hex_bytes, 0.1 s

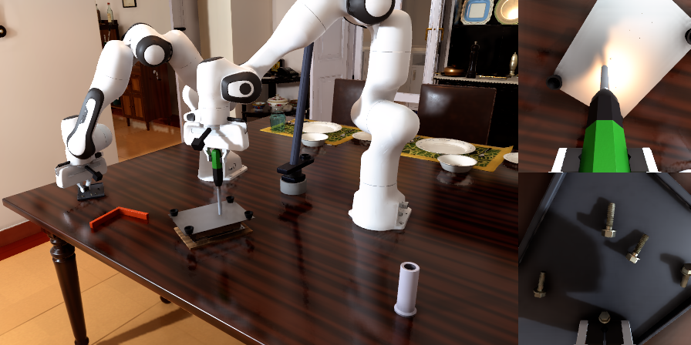R -693 617 1541, 0 100 0, -55 1 -83, 2. L -134 393 1196, 0 100 -1, -90 0 43, 28. Camera 632, -1 35 94, 100 2 0

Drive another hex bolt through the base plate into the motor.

800800800800800800FFF803801819800800800FFF
